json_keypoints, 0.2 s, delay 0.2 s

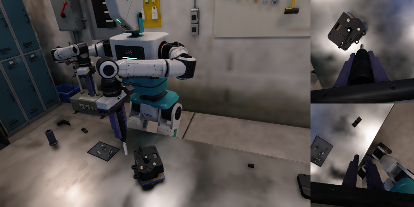R 332 -159 238, 0 0 -100, -88 -47 0, 18. L 559 255 254, 0 1 -100, 100 10 0, 32. Base. Camera 984 722 703, -72 -50 -48, -53 85 -9
{"right": {"points": [332.1, -159.3, 358.1, 348.8, -150.5, 238.1, 315.5, -168.0, 238.1]}, "left": {"points": [559.0, 254.2, 373.6, 584.7, 257.4, 253.5, 532.6, 252.4, 253.6]}, "base": [0.0, 0.0, 0.000]}

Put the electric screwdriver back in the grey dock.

{"right": {"points": [322.4, -176.5, 358.1, 339.7, -168.6, 238.2, 305.6, -184.4, 238.1]}, "left": {"points": [570.7, 224.8, 375.4, 580.9, 226.0, 255.4, 560.9, 225.1, 255.4]}, "base": [0.0, 0.0, -0.199]}
